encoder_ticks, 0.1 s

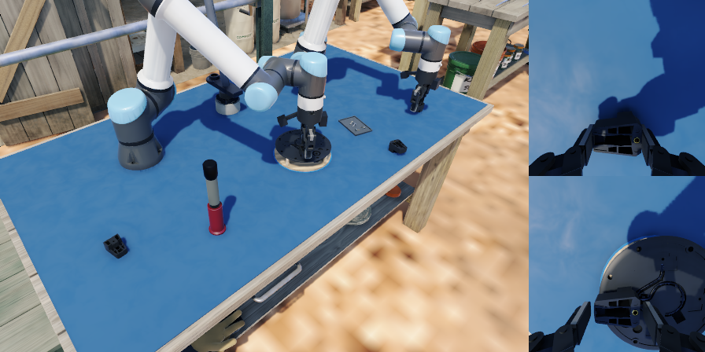R joints 30 19 109 128 91 -22, 468 -34 81, 1 -1 -100, -79 61 -1, 68. L joints -32 14 125 139 90 -25, 522 553 40, 0 0 -100, -13 99 0, 56. Camera 1108 -781 788, -57 50 -65, 66 75 0
2389,2265,3290,3504,3081,1796,68,1680,2210,3465,3627,3073,1765,56

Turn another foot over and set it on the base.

2378,2233,3294,3476,3081,1787,68,1694,2174,3467,3593,3073,1739,46
